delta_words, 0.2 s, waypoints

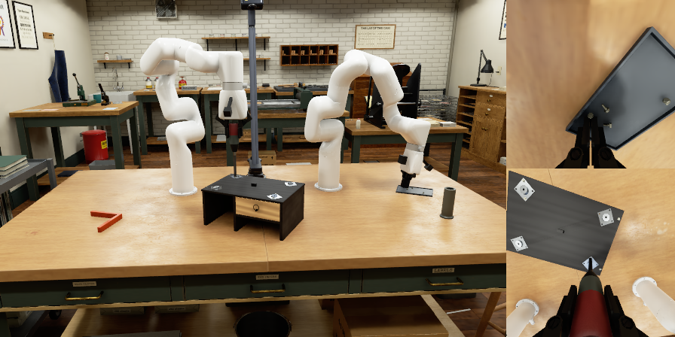R -74 264 1429, -1 100 -2, -99 0 16, 36. L 677 555 1686, -18 98 -3, 16 0 -99, 2. Camera 585, 0 27 96, 100 1 0

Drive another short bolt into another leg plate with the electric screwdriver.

R left 2 away 2 tipaway 0 close 36 L down 2 tipaway 0 close 2
